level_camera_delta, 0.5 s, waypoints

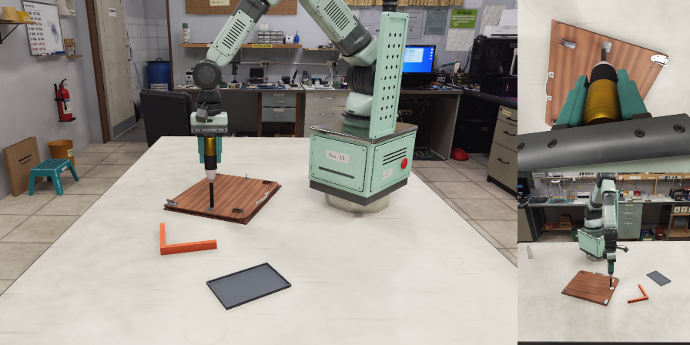R -130 317 1031, 0 100 -1, -99 0 -10, 34. Camera 487, 0 33 94, 100 -1 0

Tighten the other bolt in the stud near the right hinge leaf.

R500501500500500500466
